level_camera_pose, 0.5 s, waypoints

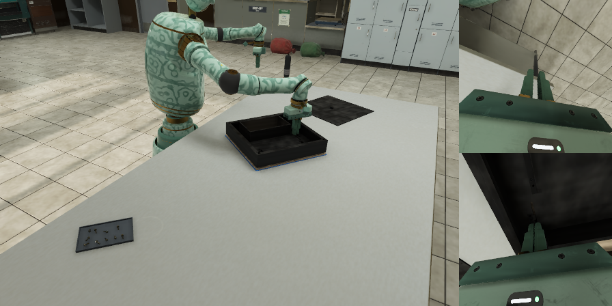R 289 614 1250, 0 100 0, -93 0 -38, 0. L 183 536 2060, 0 100 0, 30 0 95, 10. Base. Camera 1407, 0 50 87, 100 0 0
R572653562500600500407500462000 L546634765500600500530500595010 B500500500

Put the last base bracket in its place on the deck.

R572654563500600500407500462000
